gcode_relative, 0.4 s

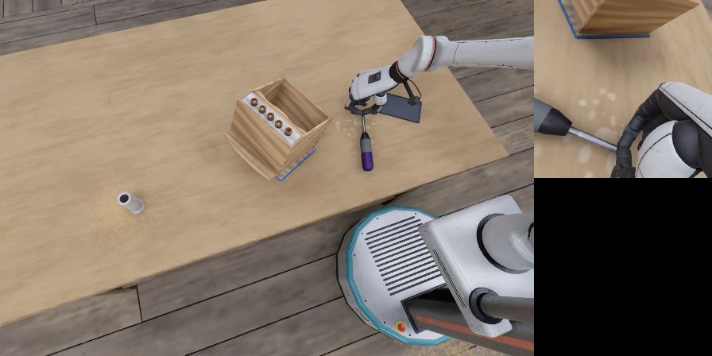R 613 175 10, -10 -19 -98, 51 83 -21, 0, tips 24 59 154, 27 74 157, 10 63 96, -14 59 86, -31 57 77. Base. Camera 198 706 838, 32 -14 -94, -32 -95 3

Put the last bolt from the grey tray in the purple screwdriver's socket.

G91 G1 X-0.2 Y-1.7 Z0.7 A-8.1 B2.7 C0.0 S0.0
